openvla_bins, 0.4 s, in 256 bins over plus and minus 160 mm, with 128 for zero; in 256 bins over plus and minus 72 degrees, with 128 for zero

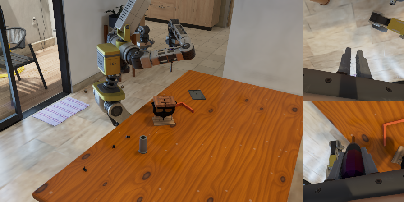R 142 -318 2051, -3 88 48, 54 42 -73, 32. L -58 -350 2348, -3 88 47, -82 25 -52, 12. Base. Camera 993, 3 -88 -47

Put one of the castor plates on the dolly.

129 131 123 128 130 129 51 133 130 126 128 130 129 28 116 127 150
